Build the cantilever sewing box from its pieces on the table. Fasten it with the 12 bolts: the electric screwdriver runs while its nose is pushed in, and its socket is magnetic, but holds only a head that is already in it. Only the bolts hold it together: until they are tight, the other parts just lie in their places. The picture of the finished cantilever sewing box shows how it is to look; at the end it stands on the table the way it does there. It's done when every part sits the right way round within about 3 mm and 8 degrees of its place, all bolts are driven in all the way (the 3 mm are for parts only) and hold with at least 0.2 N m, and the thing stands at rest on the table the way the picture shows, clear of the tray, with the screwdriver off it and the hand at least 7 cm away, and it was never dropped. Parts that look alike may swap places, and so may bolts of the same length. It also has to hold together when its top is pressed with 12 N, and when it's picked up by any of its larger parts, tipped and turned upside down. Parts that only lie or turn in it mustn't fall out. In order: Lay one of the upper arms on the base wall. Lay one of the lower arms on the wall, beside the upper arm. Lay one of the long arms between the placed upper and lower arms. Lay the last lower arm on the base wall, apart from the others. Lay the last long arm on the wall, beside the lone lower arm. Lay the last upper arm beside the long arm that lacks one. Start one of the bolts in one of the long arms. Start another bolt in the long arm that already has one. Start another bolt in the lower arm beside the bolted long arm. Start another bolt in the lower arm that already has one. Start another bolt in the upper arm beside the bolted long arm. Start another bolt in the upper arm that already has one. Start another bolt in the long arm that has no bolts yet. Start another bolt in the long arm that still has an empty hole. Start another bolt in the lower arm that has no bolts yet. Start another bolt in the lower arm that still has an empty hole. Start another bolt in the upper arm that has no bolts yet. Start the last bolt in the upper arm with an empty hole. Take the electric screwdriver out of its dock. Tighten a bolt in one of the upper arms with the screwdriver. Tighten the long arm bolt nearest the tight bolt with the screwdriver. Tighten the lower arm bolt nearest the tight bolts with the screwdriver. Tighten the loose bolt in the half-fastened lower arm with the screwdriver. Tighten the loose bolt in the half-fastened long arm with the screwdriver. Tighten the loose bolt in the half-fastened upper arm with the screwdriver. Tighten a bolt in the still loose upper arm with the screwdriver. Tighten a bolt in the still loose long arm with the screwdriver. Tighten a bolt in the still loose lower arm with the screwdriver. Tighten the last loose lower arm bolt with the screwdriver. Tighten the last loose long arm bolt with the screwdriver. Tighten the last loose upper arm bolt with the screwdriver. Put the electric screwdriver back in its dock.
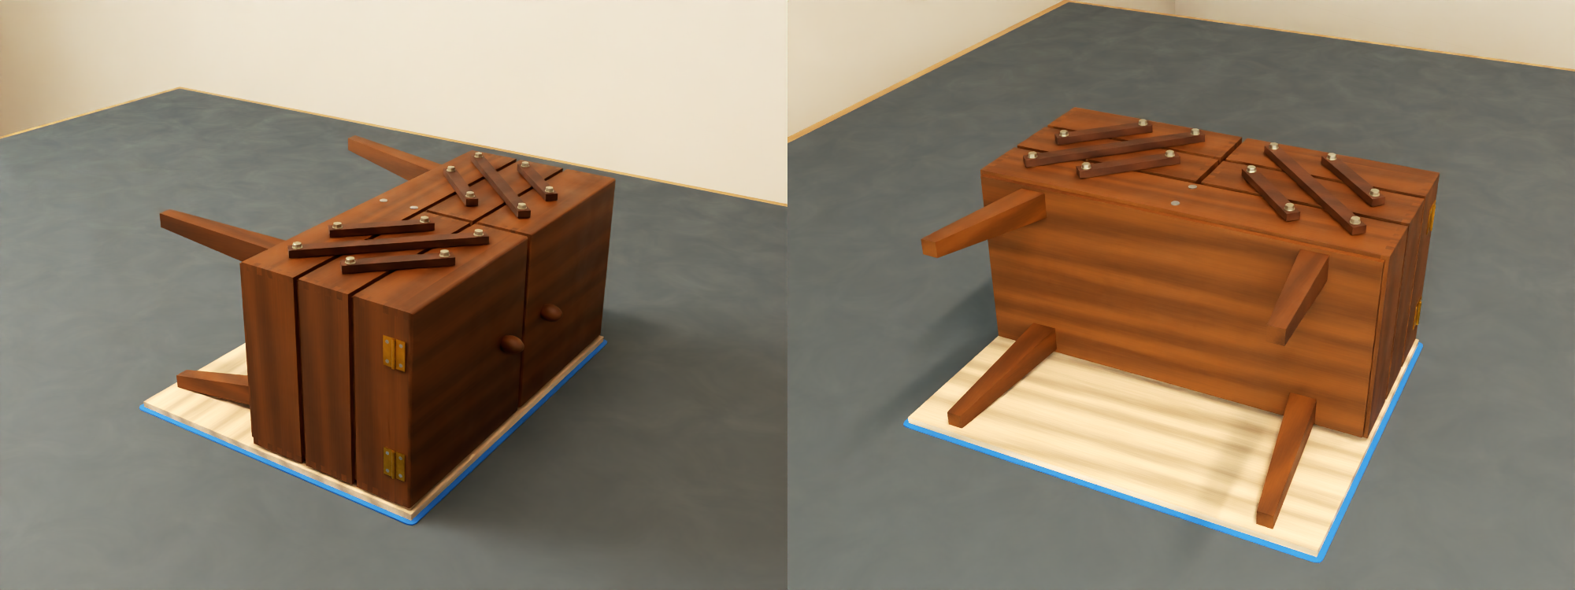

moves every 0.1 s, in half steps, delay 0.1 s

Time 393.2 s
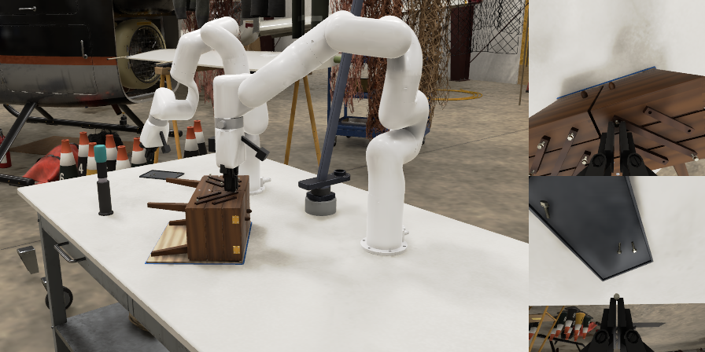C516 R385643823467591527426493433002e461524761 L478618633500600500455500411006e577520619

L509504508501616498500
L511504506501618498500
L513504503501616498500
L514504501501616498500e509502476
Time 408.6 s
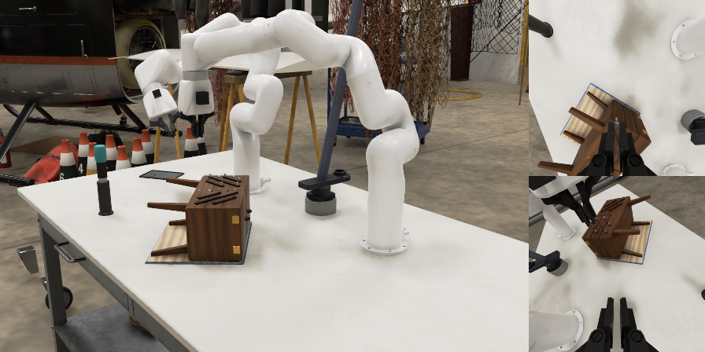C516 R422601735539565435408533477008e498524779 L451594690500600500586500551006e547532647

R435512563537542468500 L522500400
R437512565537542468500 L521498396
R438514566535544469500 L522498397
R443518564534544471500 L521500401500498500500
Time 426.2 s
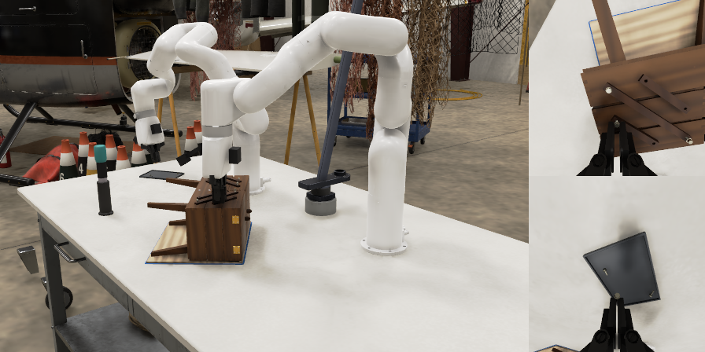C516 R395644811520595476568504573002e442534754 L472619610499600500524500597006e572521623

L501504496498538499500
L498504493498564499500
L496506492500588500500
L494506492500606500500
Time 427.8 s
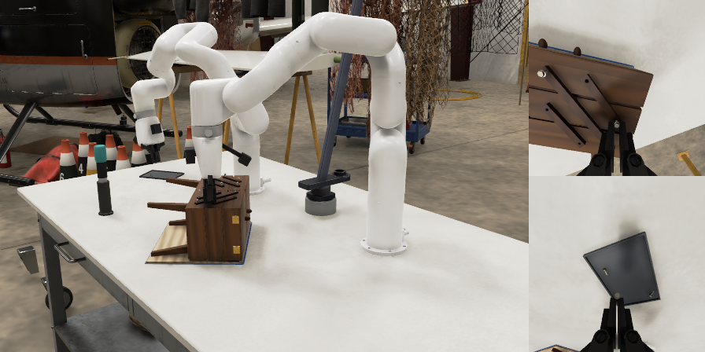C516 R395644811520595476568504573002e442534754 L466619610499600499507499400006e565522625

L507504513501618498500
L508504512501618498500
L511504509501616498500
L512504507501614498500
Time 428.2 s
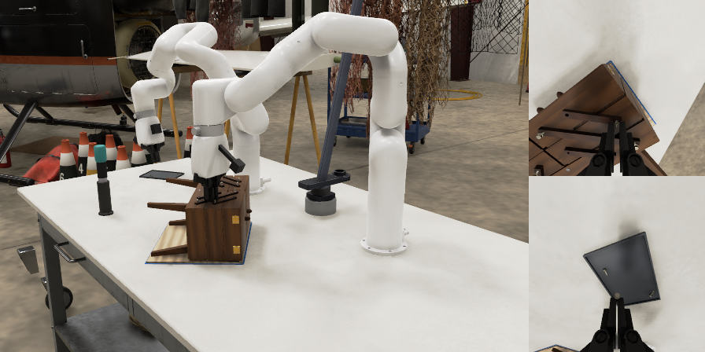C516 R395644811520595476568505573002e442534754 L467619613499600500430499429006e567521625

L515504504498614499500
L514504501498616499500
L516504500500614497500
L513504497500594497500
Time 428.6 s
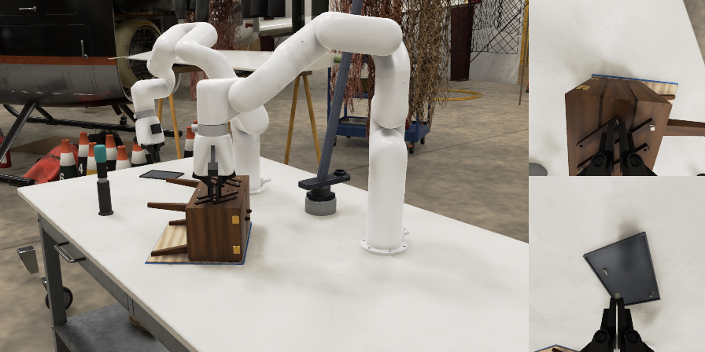C516 R395644811520595476568505573002e442534754 L469619614499600500400499504006e569521624

L507500498500558497500
L504498498500528497500
L501496498
hold
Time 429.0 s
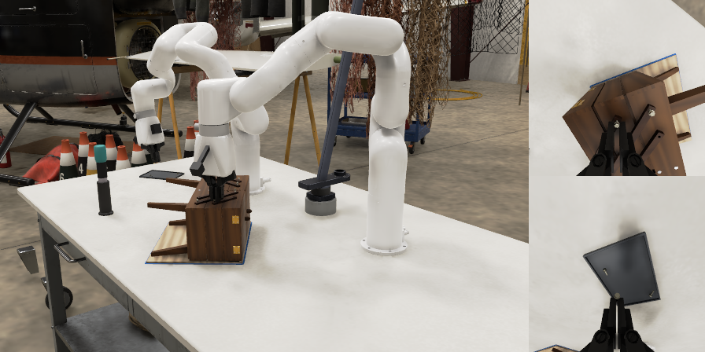C516 R395644811520595476568504573002e442534754 L470619613500600500409500541006e570521624

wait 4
L500496500
L500498500
L502502501499502502500
L503504500499520502500
L505504497500542500500
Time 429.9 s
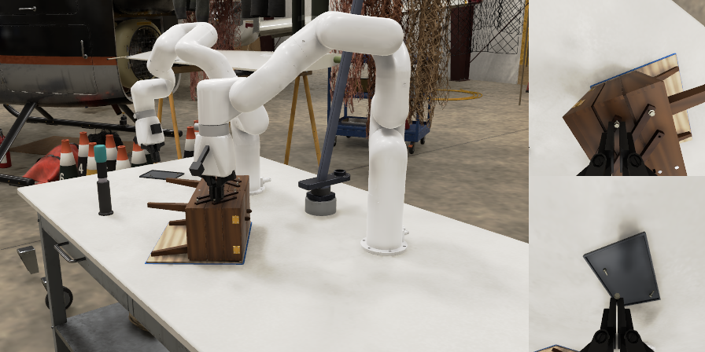C516 R395644811520595476568504573002e442534754 L470619613500600500409500541006e570521624

L505504497501556498500
L505504494500558500500
L505504494500556500500
L504502495498554499514
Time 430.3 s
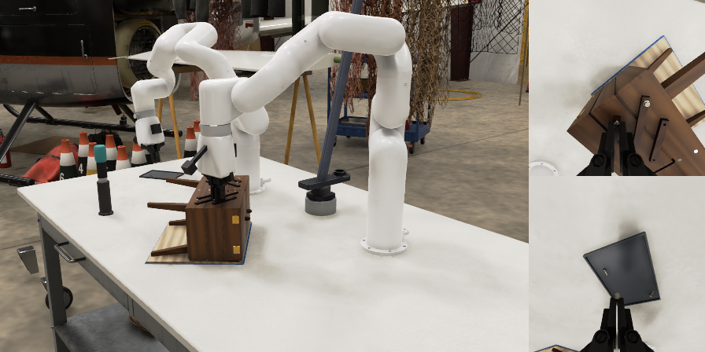C516 R395644811520595476568504573002e442534754 L471619613499600500429499571006e571521624

L503502497498536499506
hold
L501502498500502500500
hold
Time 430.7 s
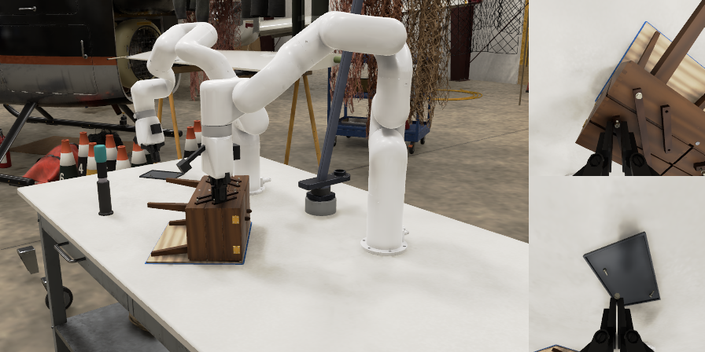C516 R395644811520595476568504573002e442534754 L472619612500600500450500586012e571521624

L500500500
hold
hold
hold
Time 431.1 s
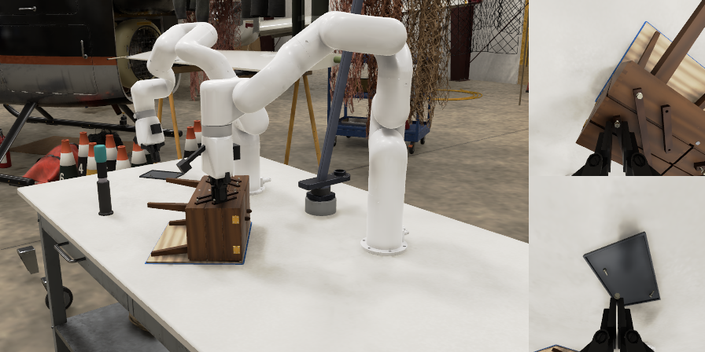C516 R395644811520595476568504573002e442534754 L472619612500600500450500586012e571521624

hold
hold
hold
hold
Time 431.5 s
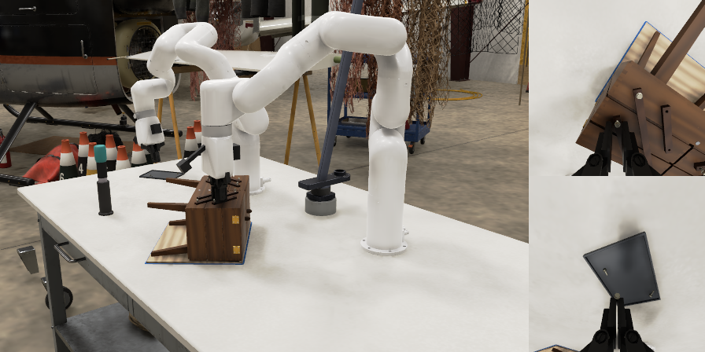C516 R395644811520595476568504573002e442534754 L472619612500600500450500586012e571521624

hold
hold
R498496496499498502500 L500494500
R496486486496490502500 L500480500
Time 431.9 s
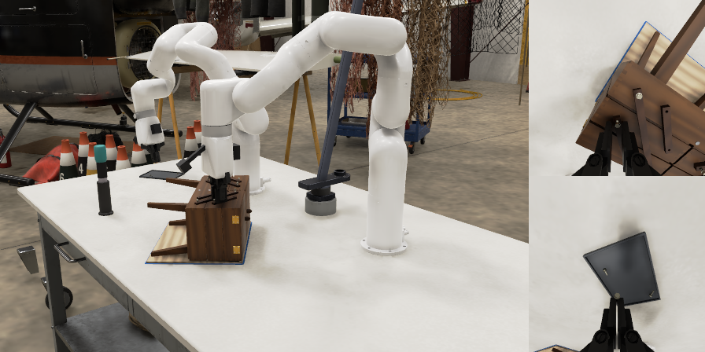C516 R395644811520595476568504573002e442534754 L472619612500600500450500586012e571521624

R490470471490478502500 L496466507500486500500
R480454455483466505500 L494460523500458500500
R474440443478458508500 L490460541500430500500
R473430434474452510500 L487460551500412500500
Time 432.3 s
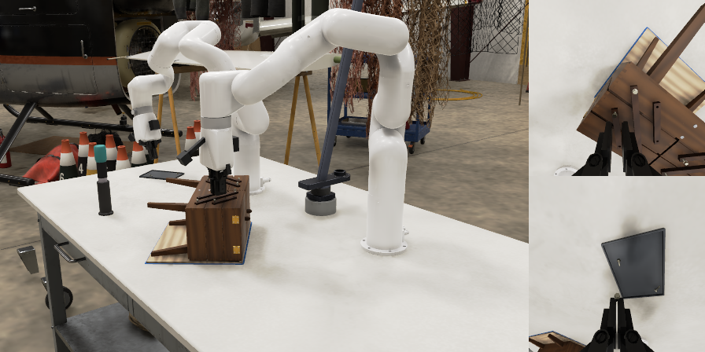C516 R392638805521594472557511582002e445531755 L471613614500600500438500579012e573520624

R470422429471448510500 L484460557501402498500
R467420427470446512500 L485458560501396498500
R468422425469446513500 L485460560500396500500
R471424425467446515500 L484460561500396500500
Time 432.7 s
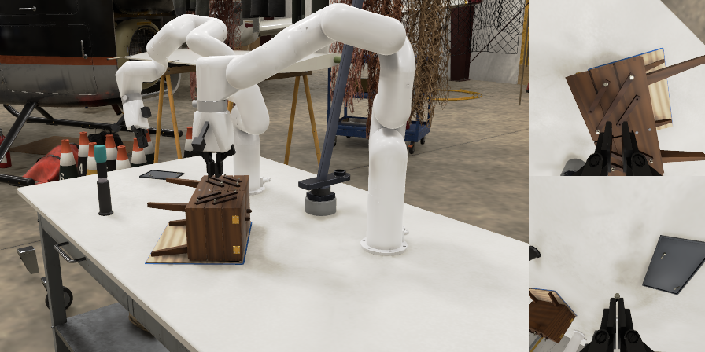C516 R386623791525590464523531592002e451528756 L468605625500600500402500522012e573520625

R478428425466448516500 L484466561500398500500
R486430429465448518500 L484470561500398500500
R492434431465450521500 L484474564500398500500
R500444430464450522500 L484480564501398498500
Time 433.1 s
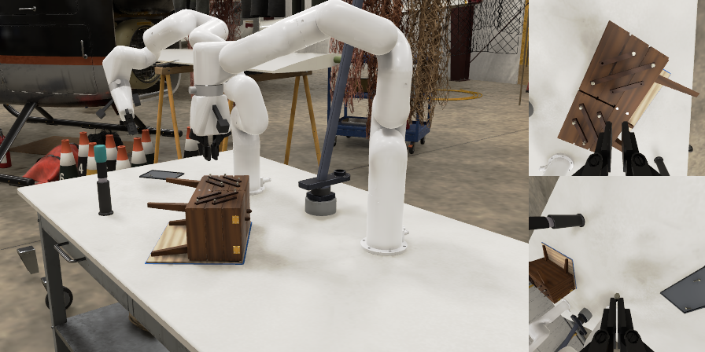C516 R382607776530583454482552583002e452527758 L465597639499600500414499449012e571521627

R509454432464452522500 L485480565501398498500
R519460433463452524500 L484480564500398500500
R528466430461454525500 L483482569500396500500
R542476436463456527500 L480484569500396500500
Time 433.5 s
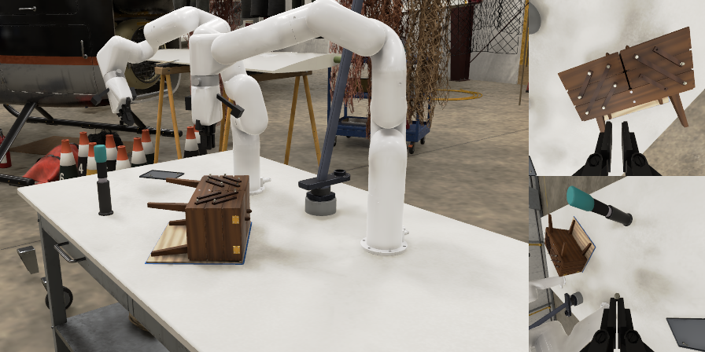C516 R383596761535576445446564554002e456526758 L461593652500600500473500404012e565522629

R555484436462456528500 L482488570500396500500
R566490438462458531500 L482488570500398500500
R578498439461460532500 L483490569500396500500
R585506446461462532500 L483490569500396500500
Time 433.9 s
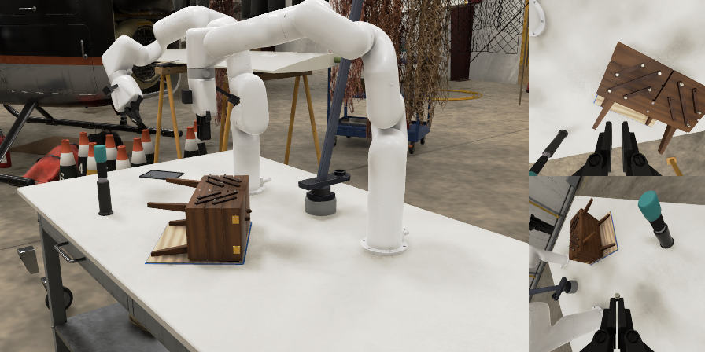C516 R394593747539567437421560515002e467522761 L457590667500600500546500411012e559524633

R590516450462464531500 L482490570500396500500e469516534
R592518451461466532500 L480490572500396500500
R594518448462466534500 L482490570500396500500
R595516446462468534500 L479490570499396502500
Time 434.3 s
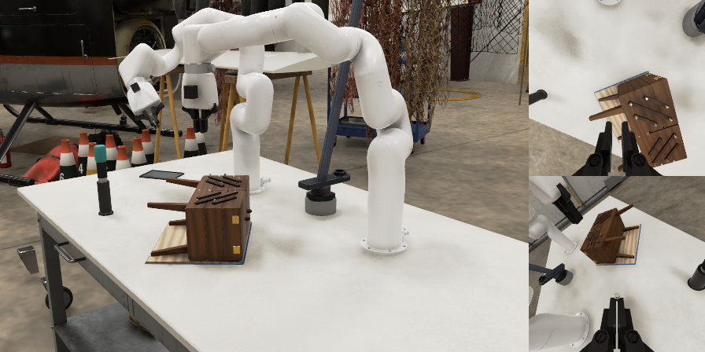C516 R412595736542558430410538478002e483521768 L454588682500600500594500467012e552527639

R590512444468474530500 L479494570500402500500
R582512443471478526500 L477498572500412500500
R570510443478484521500 L475502562500434500500
R561508438484490513500 L478506559500464500500
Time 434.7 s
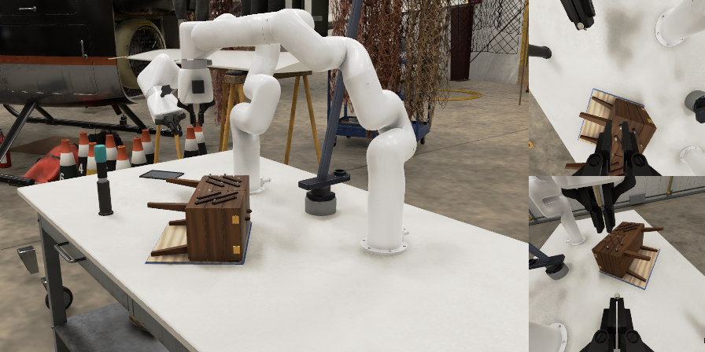C516 R431598724545550426412509453002e499523775 L449586696500600500593500536012e543534648

R545504441492496506500 L478510539500488500500
R536502449e534516522 L484506523
R522500464 L493502512
R511500478 L497502503
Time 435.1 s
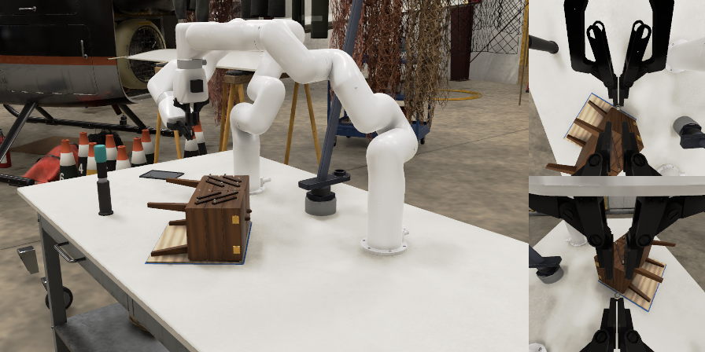C516 R442600712546547425415500448002e508527780 L445587705500600500586500551012e536542654

R504500488
R501500496
hold
hold
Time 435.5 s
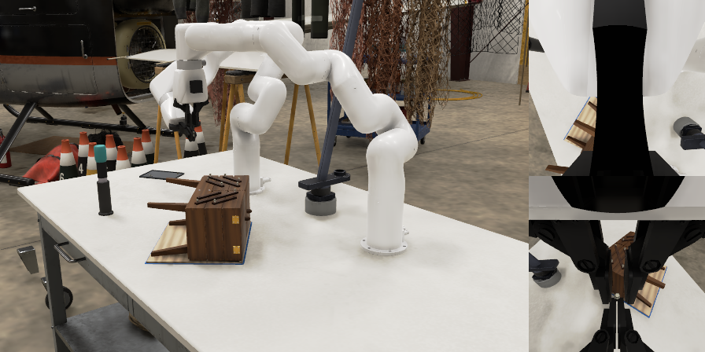C516 R444600709545547424414500449002e509528781 L445588706500600500586500551012e536542654

L500500500
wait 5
L501502498
L504508495
L508514491
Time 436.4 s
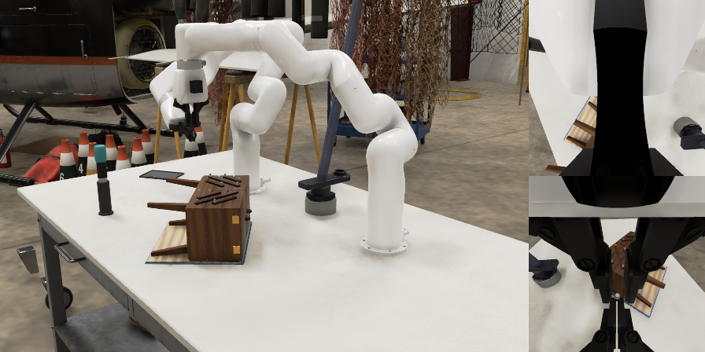C516 R444600709546547424414500449002e509528781 L445588706500600500586500551012e536542654

L510518488
L510518485
L506516489
L505514494
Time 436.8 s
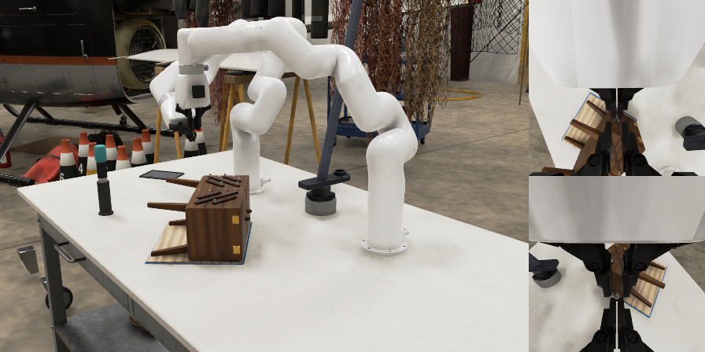C516 R444600709546547424414500449002e509528781 L447592703500600500586500551012e539538652

L503510497
L500508500
L500506500
L502504501
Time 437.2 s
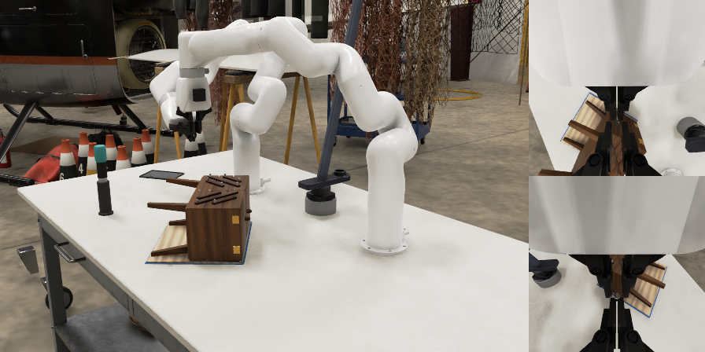C516 R444600709546547424414500449002e509528781 L447594703500600500586500551012e540537651

L500502500
hold
L500500500500498500488
hold
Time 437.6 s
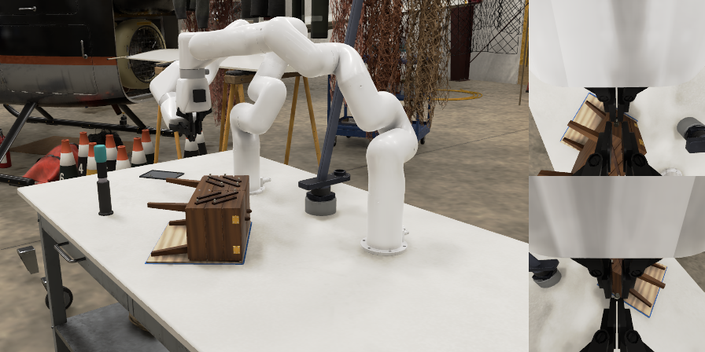C516 R444600709545547424414500449002e509528781 L447594703500600500586500551012e540537651

hold
hold
hold
hold
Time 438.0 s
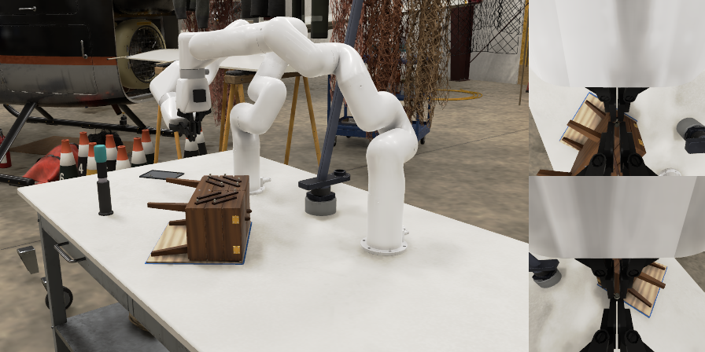C516 R444600709546547424414500449002e509528781 L447594703500600500586500551006e540537651

hold
hold
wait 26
R500500500500500500514
R500500500500500500503
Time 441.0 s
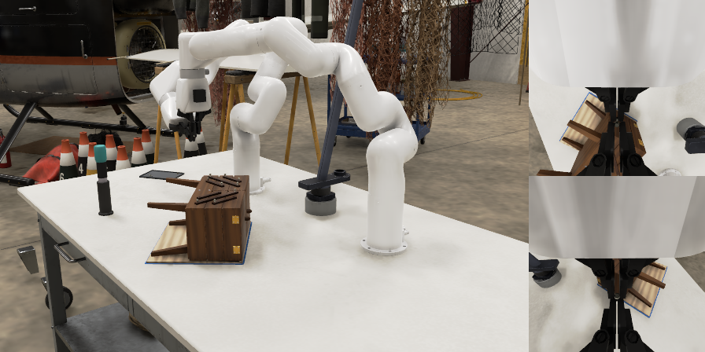C516 R444600709546547424414500449002e509528781 L447594703500600500586500551006e540537651

R499500502
R493500512
R484500526
R468500546503502500500
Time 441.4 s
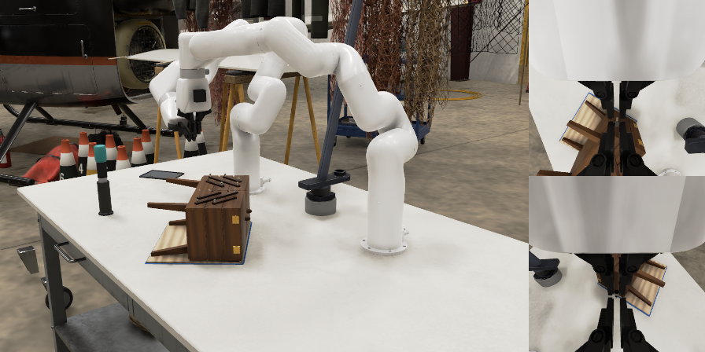C516 R443600711546547424414500449008e509527781 L447594703500600500586500551006e540537651

R453502565507506495500 L500500497
R438506573517512485500 L507500485
R429510574530518476500 L514500470
R425512573538526469500 L523498446
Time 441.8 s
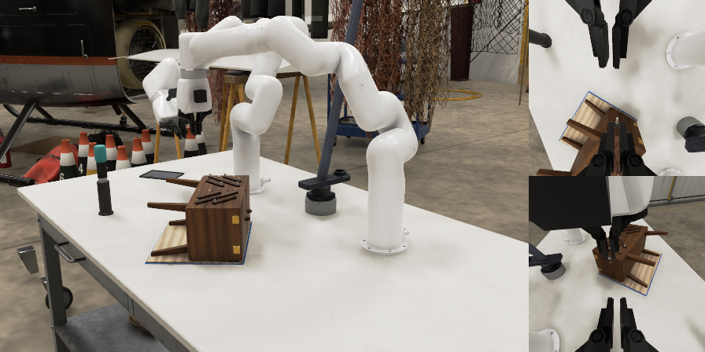C516 R432601724544550426411511455008e502524777 L449594701500600500586500551006e541537651

R427514567542532467500 L530498429
R424516565545534467500 L534498411
R424516565545536467500 L537498401
R427516564542538470500 L541500399
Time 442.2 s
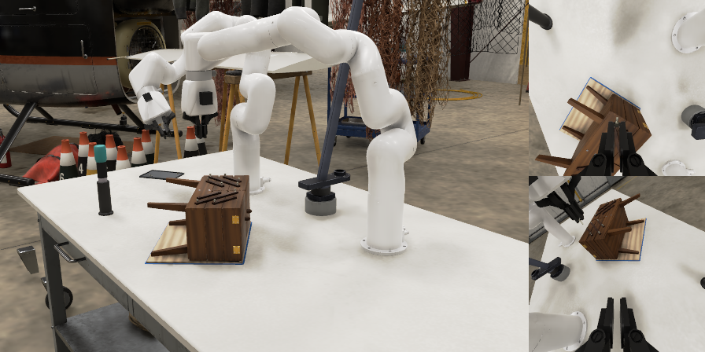C516 R416604738541562433411542484008e488521769 L455594685500600500586500551006e551529643

R430516564541540472500 L542500400
R431518565543542473500 L541500399
R437520568541544474500 L537502401500498500500
R442522569539546478500 L535506400498494499500
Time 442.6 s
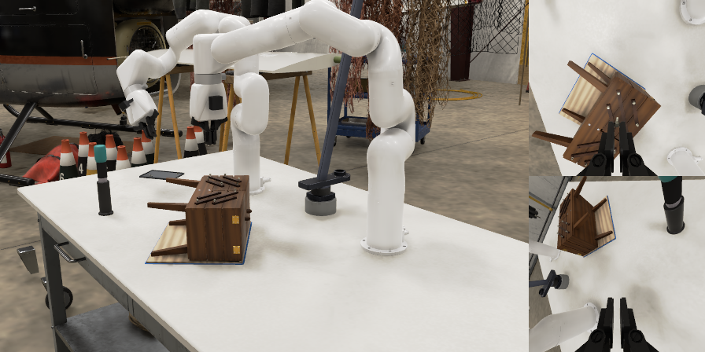C516 R402607752536573442423558525008e475521764 L463594664499600500586500551006e564522632

R449528569539546478500 L537508398498490499500
R455532571538548479500 L541512399500484500500
R462534575536550481500 L541518402500476500500
R470538578537552483500 L542530408498466499500
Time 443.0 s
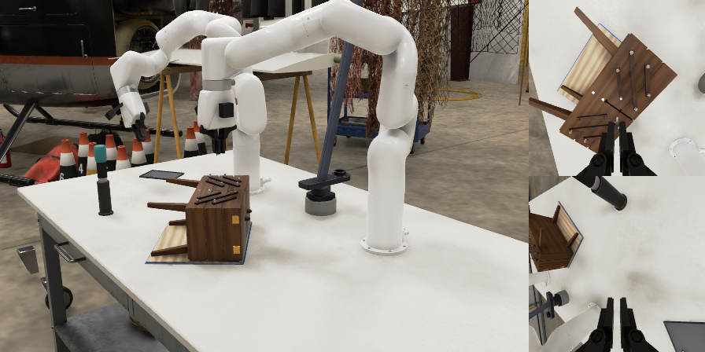C516 R391613767531582452449557564008e465523762 L471596642499600500581500559006e575520625

R476542571535550485500 L535540413498456499500
R482548579535552485500 L529546423500452500500
R488550581534554487500 L522546441500456500500
R495552576533554491500 L515542466499470502500e508500491
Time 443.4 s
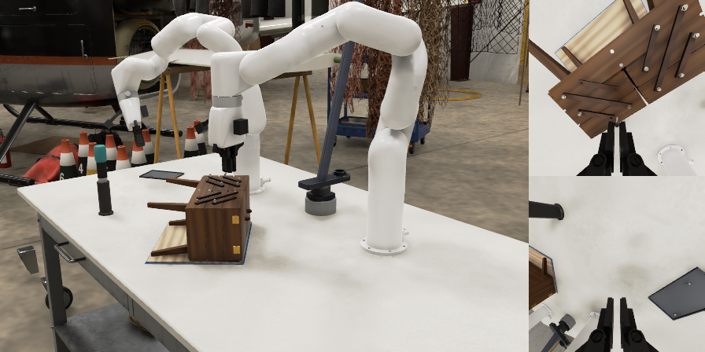C516 R387622784526589463485541590008e458525761 L478605625500600500559500581006e582520622

R499556577533556491500 L511540478500480500500
R499558577531556494500 L505528491500492500500
R500562580529556496500 L502520494
R500560572527548499500
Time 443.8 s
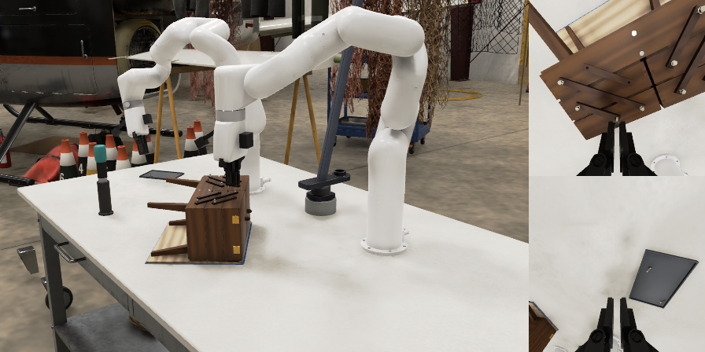C516 R386634800519595475525519595008e453527760 L480612621500600500548500588006e583520621

R502560558521540499500 L500504500
R501554534513524500500
R501546514
R499532502502502501500
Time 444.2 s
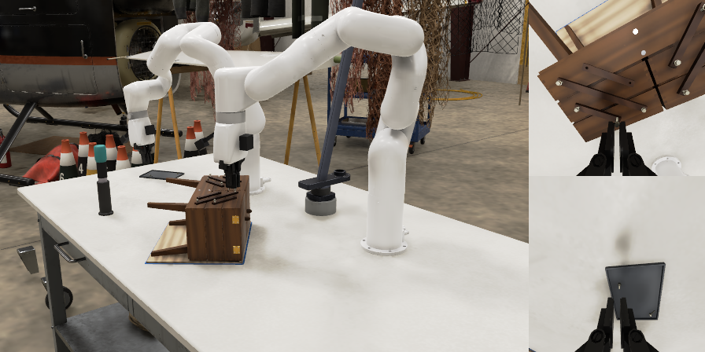C516 R386645811515597483548507587008e445531759 L480613621500600500548500588006e582520621

R500520500
hold
R501504498
hold
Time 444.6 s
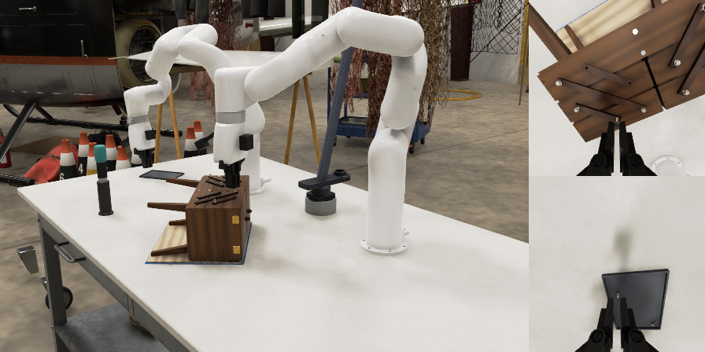C516 R386649811515597484548507587008e442533759 L480613621500600500548500588006e582520621

hold
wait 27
R505504497 L505504497
R513510493 L511508493
R519516490 L516510490
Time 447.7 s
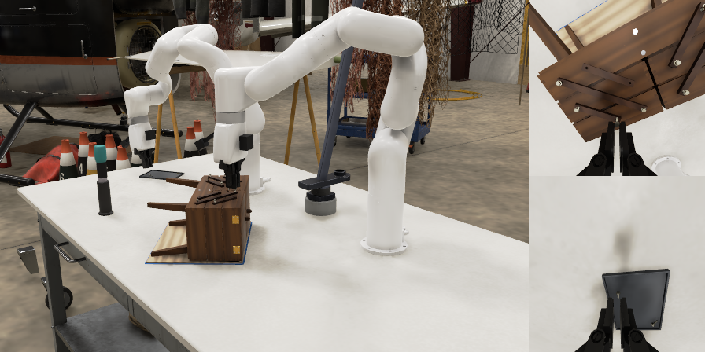C516 R386649810515598484548507587008e443533759 L480613621500600500548500588006e583520621

R520518491 L515510491
R519518490 L512512494
R515514491 L507512498
R509512492 L501510498
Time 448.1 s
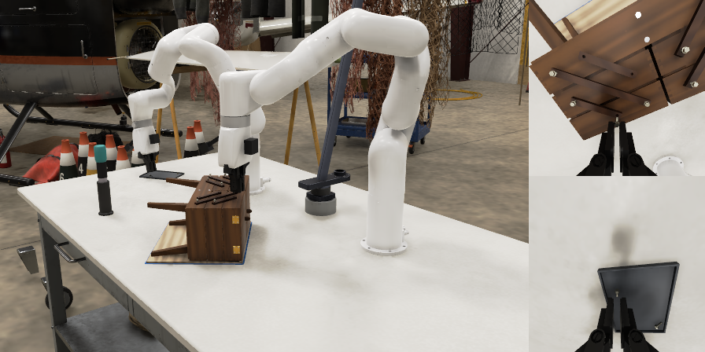C516 R390653809515597484548507587008e444532759 L483615619500600500548500588006e585520620

R505510497 L498506499
R501510498 L497504500
R503508500 L499502502
R501508498 L500502500
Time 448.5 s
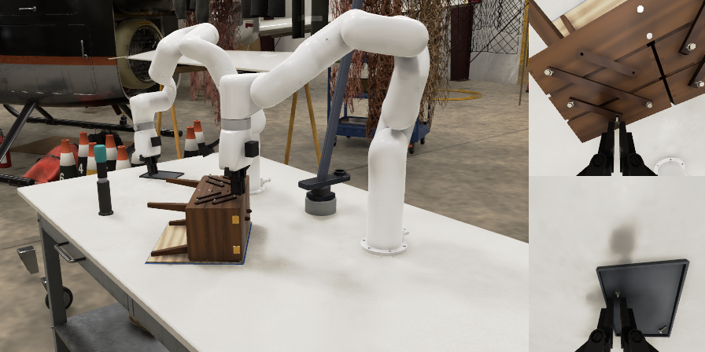C516 R391655807515598484548507587008e443532758 L483617619500600500548500588006e584520621

R500506500
L501500498
R500504503 L503500500
L502500501
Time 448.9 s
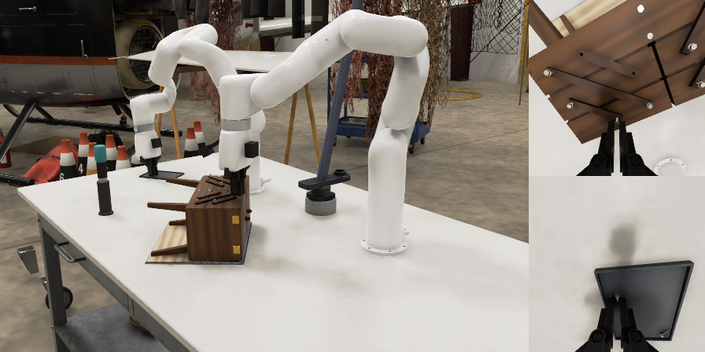C516 R392657807515597484548507587008e443533758 L483617619500600500548500588006e584520621

L499500504
R500502500 L497502503
L497502500
hold
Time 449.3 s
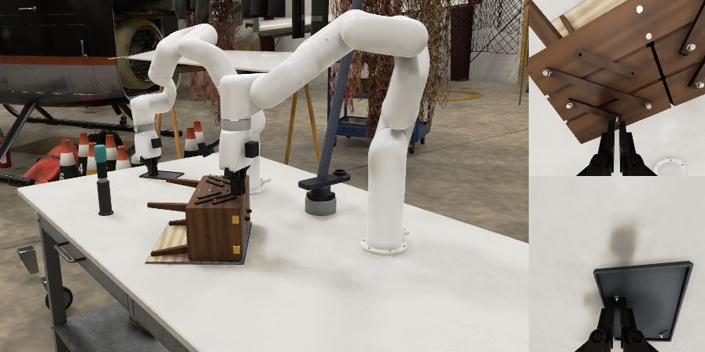C516 R392657808515598484548507587008e443533758 L483617619500600500548500588006e584520621

L500500500
hold
L502502501
L500502500
hold
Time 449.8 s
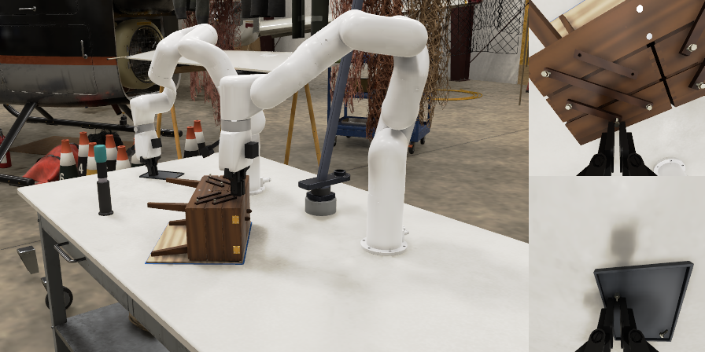C516 R392657807515598484548507587008e443533758 L483617619500600500548500588006e584520621

hold
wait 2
R500502500500500500492
L503502500
L503504500
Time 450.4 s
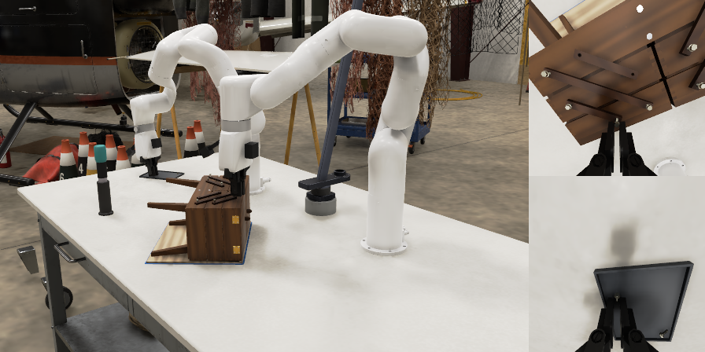C516 R392657807515598484548507587008e443533758 L483617619500600500548500588006e584520621

hold
L501506498
hold
hold
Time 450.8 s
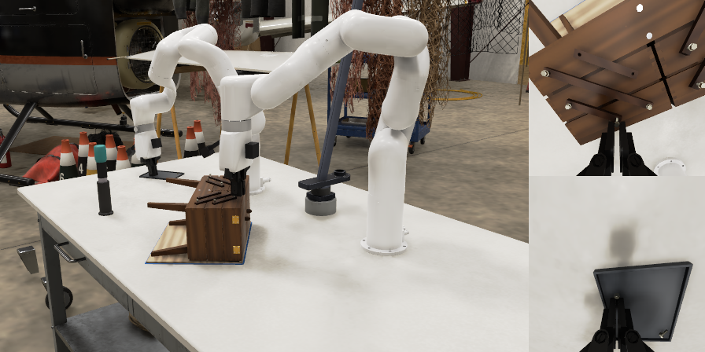C516 R392657808515598484548507587002e443533758 L484617619500600500548500588006e584520621

L503506497
hold
L500506500
L496502505
